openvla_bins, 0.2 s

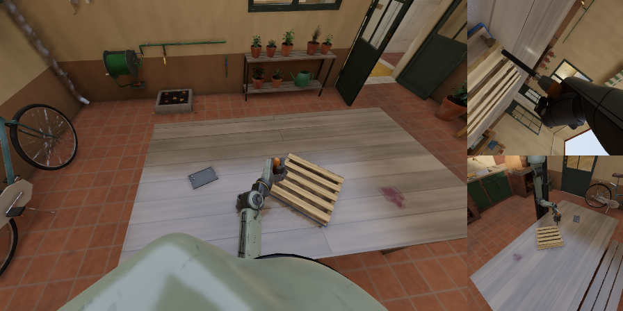R 255 56 792, 97 -17 20, -26 -70 66, 0, tips 44 76 123, 27 49 77, 7 48 77, -13 45 71. Base. Head 50 50. Camera 845, 0 -64 -77

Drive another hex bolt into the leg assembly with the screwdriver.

128 129 128 128 128 128 0 128 128 128 128 128 128 129 128 128 128 128 128 128 128 128 128 128
